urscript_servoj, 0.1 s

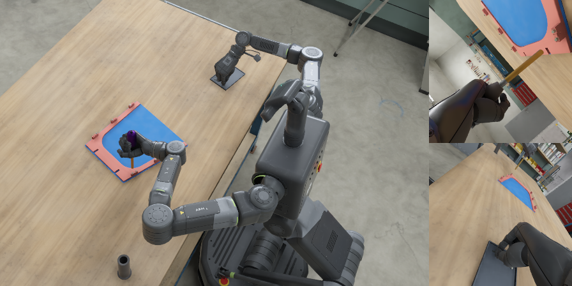R joints 61 76 -58 80 119 -72 -77, 459 -441 18, 1 1 -100, 32 95 1, 0, tips 14 45 124, 17 51 125, 6 45 63, -10 43 56, -22 42 51. L joints 100 46 -101 121 5 -84 4, 596 227 195, 69 72 -10, -70 69 17, 0, tips 36 -63 103, 20 -36 70, 6 -35 71, -9 -30 66, -22 -29 65. Torso joints 187. Base. Camera 1 1030 1631, 17 -57 -80, -89 -44 12
servoj([1.0709, 1.3292, -1.0161, 1.4045, 2.0713, -1.2596, -1.3462]) # right
rq_move(255) # right
set_thumb([0.014, 0.045, 0.124]) # right
set_index([0.017, 0.051, 0.125]) # right
set_middle([0.006, 0.045, 0.063]) # right
set_ring([-0.010, 0.043, 0.056]) # right
set_little([-0.022, 0.042, 0.051]) # right
servoj([1.7468, 0.7973, -1.7668, 2.1151, 0.0810, -1.4590, 0.0733]) # left
rq_move(255) # left
set_thumb([0.036, -0.063, 0.103]) # left
set_index([0.020, -0.036, 0.070]) # left
set_middle([0.006, -0.035, 0.071]) # left
set_ring([-0.009, -0.030, 0.066]) # left
set_little([-0.022, -0.029, 0.065]) # left
set_torso([0.187])
set_base([0.000, 0.000, 0.0000])

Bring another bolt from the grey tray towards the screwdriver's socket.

servoj([1.0699, 1.3286, -1.0166, 1.4038, 2.0713, -1.2587, -1.3478]) # right
set_thumb([0.016, 0.055, 0.120]) # right
set_index([0.019, 0.040, 0.121]) # right
set_ring([-0.011, 0.044, 0.056]) # right
set_little([-0.021, 0.042, 0.050]) # right
servoj([1.7483, 0.7983, -1.7634, 2.1158, 0.0885, -1.4575, 0.0732]) # left
set_thumb([0.034, -0.065, 0.102]) # left
set_index([0.021, -0.044, 0.058]) # left
set_middle([0.006, -0.044, 0.054]) # left
set_ring([-0.010, -0.043, 0.052]) # left
set_little([-0.022, -0.039, 0.048]) # left
